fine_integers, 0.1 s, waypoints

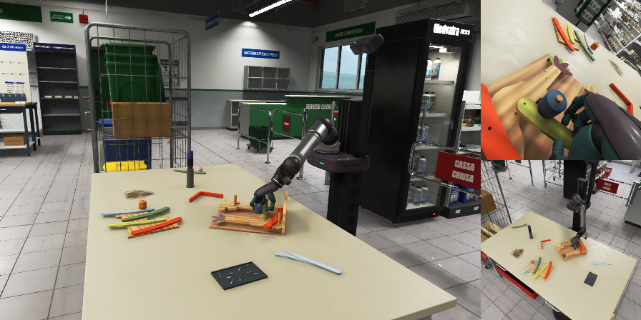R 679 389 38, 1 -1 -100, 92 -40 1, 12, tips 17 28 107, 18 66 107, 6 45 63, -10 43 56, -22 42 51. Base. Camera 1309 1610 573, -38 -90 -22, -92 38 3
67920,38912,3755,26193,17178,66,1235,1745,2789,10650,1798,6560,10727,622,4487,6294,-1007,4320,5579,-2167,4190,5052,0,0,0

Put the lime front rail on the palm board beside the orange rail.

67808,39059,3494,26198,17189,73,0,1821,3735,10236,1890,5692,10323,621,4385,6422,-1021,4348,5563,-2117,4155,5109,3,-9,0
